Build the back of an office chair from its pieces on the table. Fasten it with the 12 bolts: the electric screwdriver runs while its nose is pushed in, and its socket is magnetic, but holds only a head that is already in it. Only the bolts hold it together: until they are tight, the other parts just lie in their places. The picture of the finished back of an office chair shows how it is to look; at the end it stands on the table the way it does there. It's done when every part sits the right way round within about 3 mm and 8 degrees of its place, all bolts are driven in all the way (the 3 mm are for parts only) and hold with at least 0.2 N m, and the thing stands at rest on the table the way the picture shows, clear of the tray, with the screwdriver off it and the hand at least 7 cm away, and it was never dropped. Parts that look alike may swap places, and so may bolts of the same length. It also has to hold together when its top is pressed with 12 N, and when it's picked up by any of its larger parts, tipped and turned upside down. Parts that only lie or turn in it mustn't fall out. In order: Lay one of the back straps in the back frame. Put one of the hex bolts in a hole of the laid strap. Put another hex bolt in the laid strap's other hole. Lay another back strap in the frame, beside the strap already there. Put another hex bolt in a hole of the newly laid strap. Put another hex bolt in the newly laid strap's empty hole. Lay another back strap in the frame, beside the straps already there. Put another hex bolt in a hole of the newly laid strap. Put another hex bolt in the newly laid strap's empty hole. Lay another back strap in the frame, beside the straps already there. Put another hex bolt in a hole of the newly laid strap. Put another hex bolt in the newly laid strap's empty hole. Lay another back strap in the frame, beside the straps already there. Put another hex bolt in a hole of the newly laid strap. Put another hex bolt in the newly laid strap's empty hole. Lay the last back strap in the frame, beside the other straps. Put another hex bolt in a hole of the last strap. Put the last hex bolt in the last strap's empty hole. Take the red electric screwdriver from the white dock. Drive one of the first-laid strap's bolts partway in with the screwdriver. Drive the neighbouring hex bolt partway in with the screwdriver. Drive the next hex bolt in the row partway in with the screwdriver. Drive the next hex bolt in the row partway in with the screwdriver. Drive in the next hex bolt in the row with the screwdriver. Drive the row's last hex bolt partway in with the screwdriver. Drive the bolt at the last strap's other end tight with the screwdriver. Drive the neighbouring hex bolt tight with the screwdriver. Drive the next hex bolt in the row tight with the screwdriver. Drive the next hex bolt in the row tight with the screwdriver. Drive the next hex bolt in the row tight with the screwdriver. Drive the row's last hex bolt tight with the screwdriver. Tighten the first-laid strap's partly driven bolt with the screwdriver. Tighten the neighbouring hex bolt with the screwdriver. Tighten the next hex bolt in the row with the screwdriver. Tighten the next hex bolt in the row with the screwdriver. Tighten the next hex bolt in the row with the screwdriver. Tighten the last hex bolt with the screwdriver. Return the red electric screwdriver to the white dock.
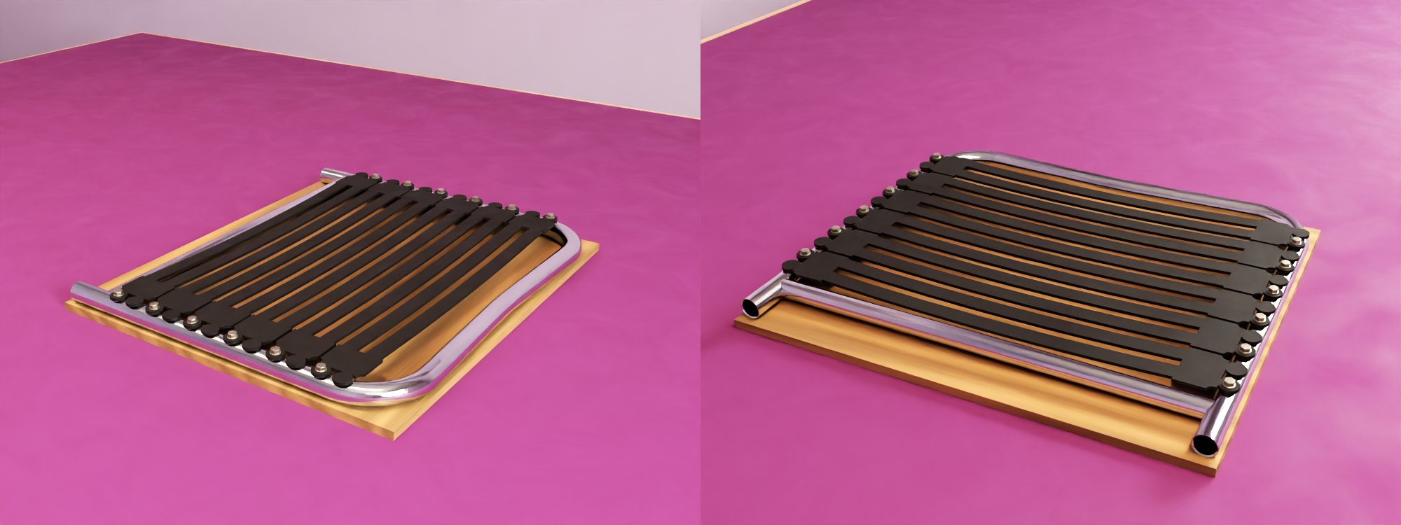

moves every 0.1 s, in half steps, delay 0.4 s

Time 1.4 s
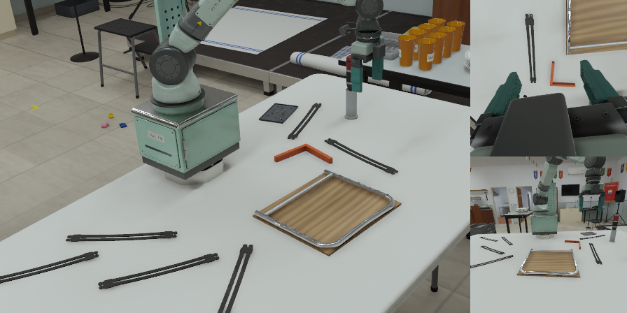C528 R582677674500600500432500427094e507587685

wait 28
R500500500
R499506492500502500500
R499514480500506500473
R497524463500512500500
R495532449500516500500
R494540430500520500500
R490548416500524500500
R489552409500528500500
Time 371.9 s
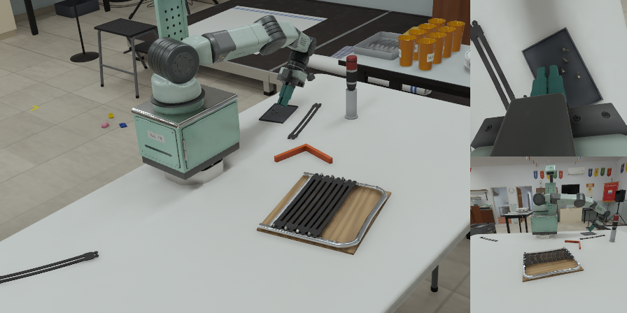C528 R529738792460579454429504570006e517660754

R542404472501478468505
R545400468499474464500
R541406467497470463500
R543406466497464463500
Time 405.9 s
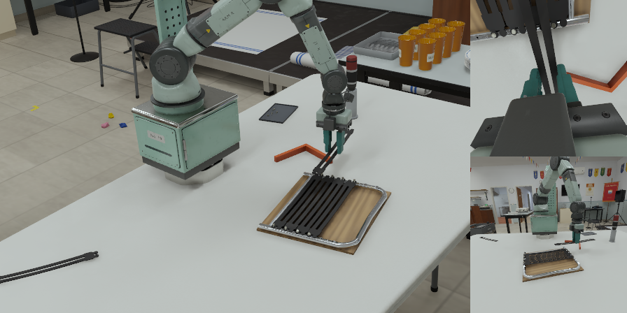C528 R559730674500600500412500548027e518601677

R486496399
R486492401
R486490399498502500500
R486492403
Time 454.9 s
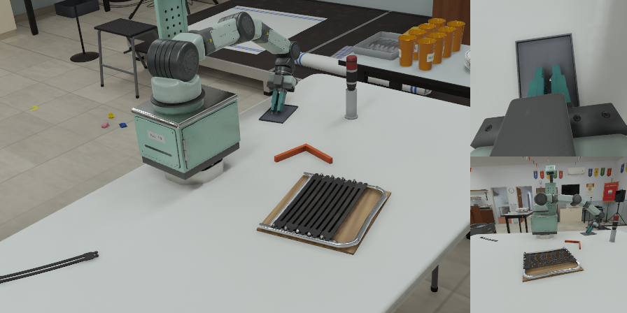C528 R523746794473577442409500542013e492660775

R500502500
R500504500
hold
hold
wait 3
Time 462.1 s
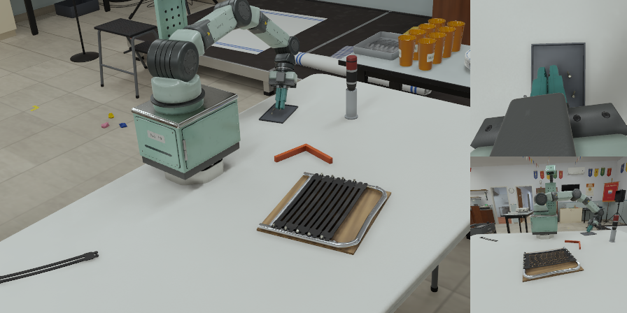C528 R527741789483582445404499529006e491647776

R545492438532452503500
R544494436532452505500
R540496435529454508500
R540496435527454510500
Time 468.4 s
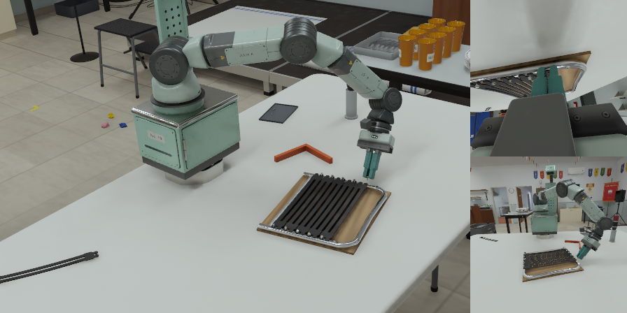C528 R580742655470580449586500449006e535642679

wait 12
R502500500
hold
R500500500
hold
hold
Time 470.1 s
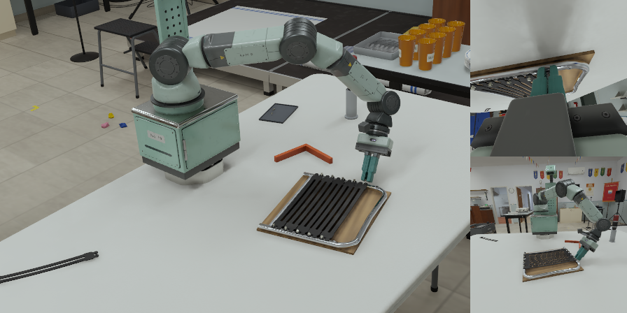C528 R578743653470580449586500449006e535642678

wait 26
R500502500
R500504500
R500506500
hold
hold
hold
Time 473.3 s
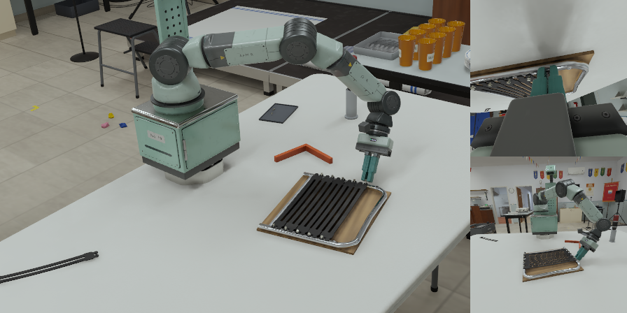C528 R578743653470580449586500449006e535642678

hold
hold
hold
hold
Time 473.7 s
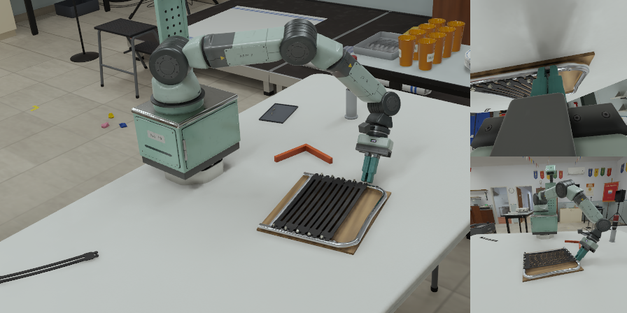C528 R578744653470580449586500449006e535643679

hold
hold
hold
hold
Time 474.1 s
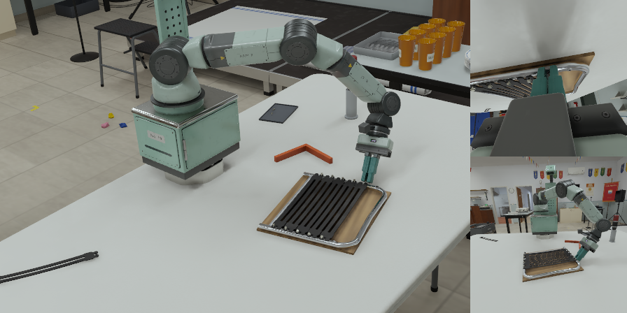C528 R578744653470580449586500449006e535643679

hold
hold
hold
R500498500
R500496500
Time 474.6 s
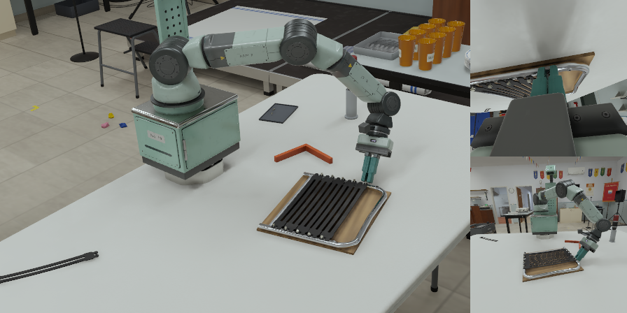C528 R578744653470580449586500449006e535643679

hold
hold
hold
hold
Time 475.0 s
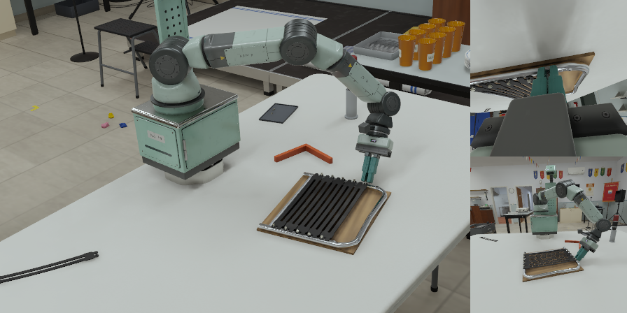C528 R578744653470580449586500449006e535643678

hold
hold
hold
hold
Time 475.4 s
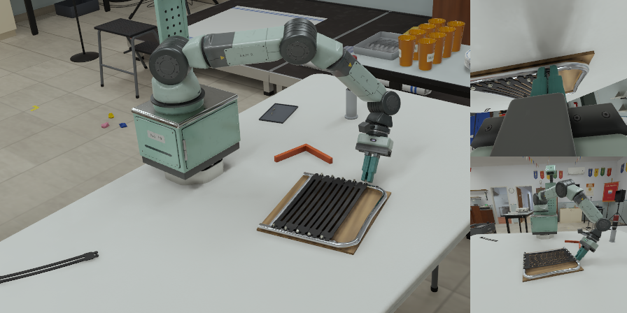C528 R578743653470580449586500449006e535642678

hold
hold
hold
hold
hold
hold
R500504500
R500508500
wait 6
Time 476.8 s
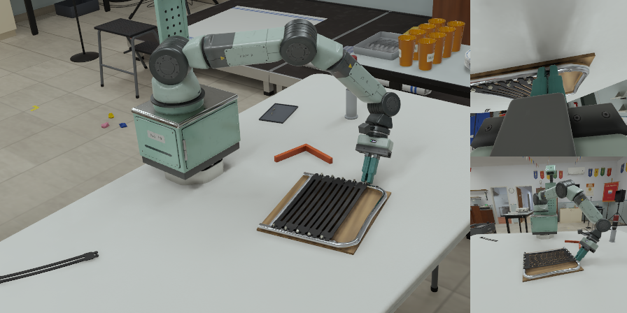C528 R578744653470580449586500449006e535643679

hold
hold
hold
hold
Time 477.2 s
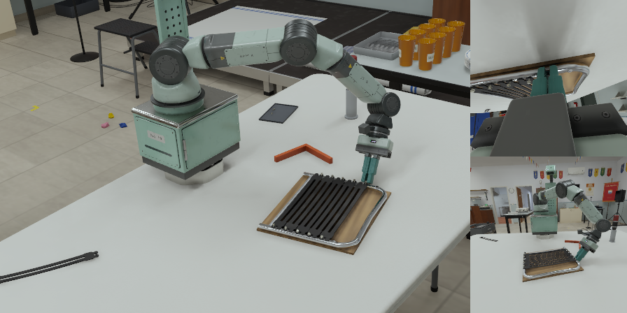C528 R578744653470580449586500449006e535643679

hold
hold
R500500500500500500505
hold
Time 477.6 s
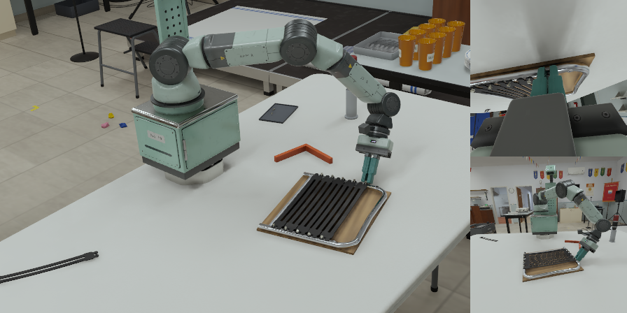C528 R578744653470580449586500449006e535643679

hold
hold
hold
hold
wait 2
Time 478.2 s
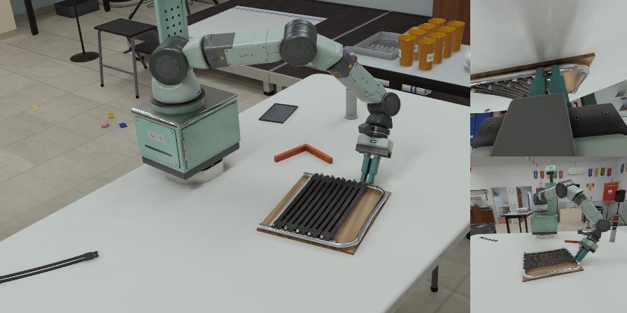C528 R578744653470580449586500449011e535643679

hold
hold
hold
hold
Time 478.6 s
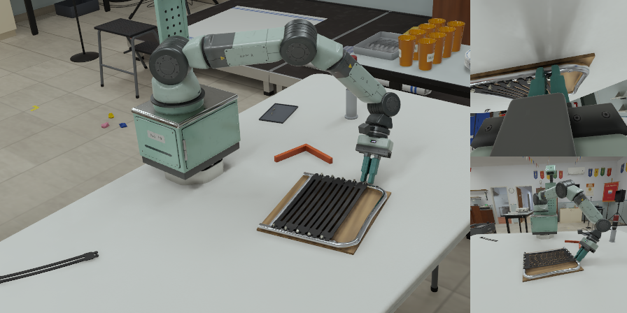C528 R578744653470580449586500449011e535643679

hold
hold
hold
hold
